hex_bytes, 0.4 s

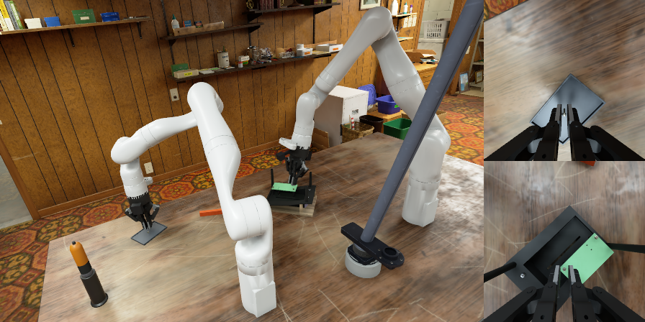R 151 599 1021, -22 97 -11, -43 0 90, 12. L -425 666 893, -1 100 4, 100 0 9, 8. Camera 708, -4 44 90, 100 9 0

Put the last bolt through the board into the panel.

7FE801800800800801DBB80A8038857F67A5813E4D
